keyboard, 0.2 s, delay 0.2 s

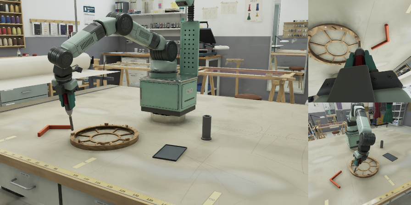R -372 291 1293, -3 93 37, -94 -15 32, 32. Camera 465, 0 22 98, 100 0 0

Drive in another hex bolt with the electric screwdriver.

> r3 s1 k7 x32
